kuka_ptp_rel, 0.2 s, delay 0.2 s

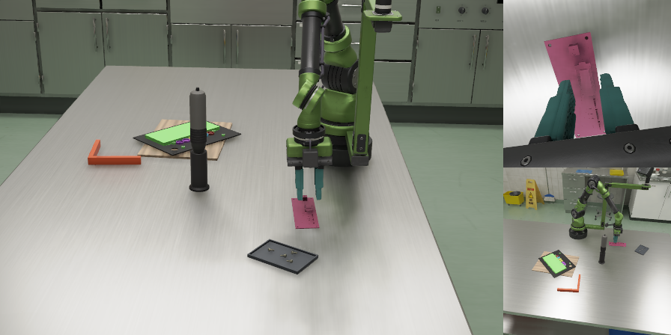R joints -53 24 24 122 -23 43 -19, 88 334 38, -4 0 -100, -100 -5 4, 30. Camera 156 1829 712, 4 -92 -38, -100 -4 1

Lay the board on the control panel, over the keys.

PTP_REL {A1 -0.25, A2 1.20, A3 -0.61, A4 0.63, A5 -0.34, A6 -2.06, A7 1.05}
GRIP(26.7)
